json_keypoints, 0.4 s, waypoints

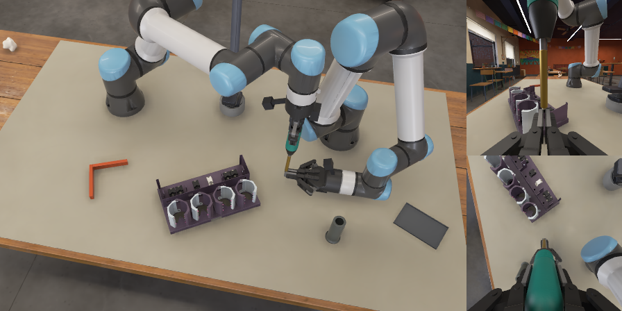R 360 247 1095, 0 1 -100, -100 8 0, 36. L 359 264 893, 0 -100 0, -100 0 -1, 2. Camera 1122 219 2011, -58 -11 -81, -19 98 0
{"right": {"points": [360.8, 246.2, 1214.8, 388.0, 245.3, 1094.7, 332.6, 249.5, 1095.0]}, "left": {"points": [359.0, 384.2, 893.1, 348.1, 264.2, 892.8, 370.1, 264.2, 892.9]}}

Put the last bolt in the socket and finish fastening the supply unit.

{"right": {"points": [361.5, 245.3, 1216.6, 383.3, 245.0, 1096.3, 337.1, 248.5, 1096.9]}, "left": {"points": [359.1, 383.5, 892.8, 347.7, 263.5, 892.9, 370.7, 263.5, 893.1]}}
